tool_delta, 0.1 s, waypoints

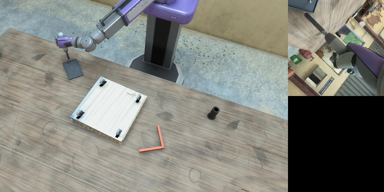R -463 933 995, -57 4 82, -80 18 -57, 0, tips 35 65 102, 19 32 74, 6 29 74, -8 26 69, -20 27 70. Base. Camera 1107, 5 85 53, 100 -5 0

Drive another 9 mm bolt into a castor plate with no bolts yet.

R494502493500502499501t499502500i501499498m500500501r500503485l502500481 B500500500
